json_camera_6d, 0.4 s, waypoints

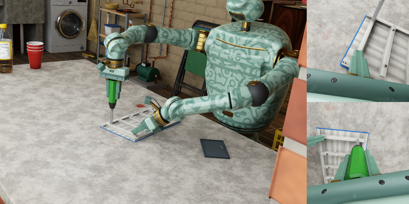R -163 -28 1547, -9 94 34, -93 -20 30, 31. L -71 115 1511, -75 43 50, 42 -27 87, 0. Base. Camera 1415, 9 -94 -34
{"right": {"position": [-0.163, -0.028, 1.547], "rotation": [-0.347, 0.294, -0.890, -0.934, -0.197, 0.299], "gripper": 0.031}, "left": {"position": [-0.071, 0.115, 1.511], "rotation": [-0.509, -0.861, -0.018, 0.423, -0.268, 0.865], "gripper": 0.000}, "base": [0.000, 0.000, 0.000]}

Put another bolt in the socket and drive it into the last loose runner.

{"right": {"position": [-0.164, -0.023, 1.549], "rotation": [-0.348, 0.297, -0.889, -0.934, -0.197, 0.300], "gripper": 0.021}, "left": {"position": [-0.071, 0.117, 1.510], "rotation": [-0.510, -0.860, -0.016, 0.424, -0.268, 0.865], "gripper": 0.000}, "base": [0.000, 0.000, 0.000]}
